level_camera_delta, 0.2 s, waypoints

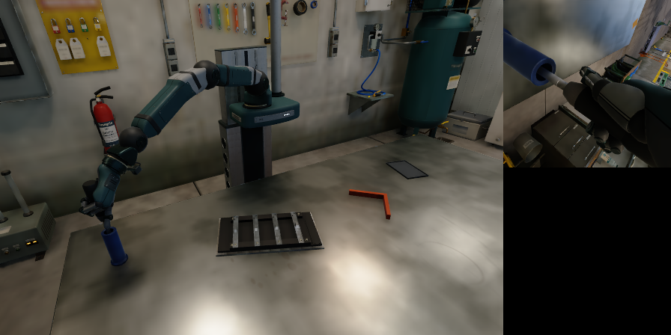R -476 411 571, -86 46 -23, 39 28 -88, 0, tips 66 96 78, 21 32 74, 5 31 70. Base. Camera 600, -2 47 88, 100 5 0

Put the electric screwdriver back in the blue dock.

R502523499501500500500t498500502i500501494m500503492 B500500500
